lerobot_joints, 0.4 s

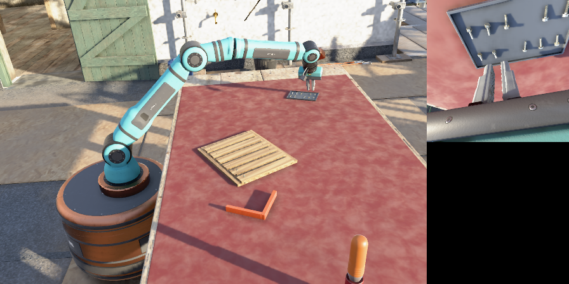R joints -9 40 59 19 71 -65, 1051 218 40, 13 31 -94, -93 36 -1, 12. Base. Camera 611 -1668 832, -4 87 -49, 100 0 -8
{"j1.pos": -8.6, "j2.pos": 40.5, "j3.pos": 58.9, "j4.pos": 18.6, "j5.pos": 70.8, "j6.pos": -65.0, "grip.pos": 11, "forward.pos": 0.0, "left.pos": 0.0, "turn_left.pos": 0.0}

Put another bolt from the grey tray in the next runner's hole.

{"j1.pos": -4.4, "j2.pos": 37.2, "j3.pos": 69.8, "j4.pos": 43.0, "j5.pos": 60.4, "j6.pos": -82.8, "grip.pos": 11, "forward.pos": 0.0, "left.pos": 0.1, "turn_left.pos": 0.0}
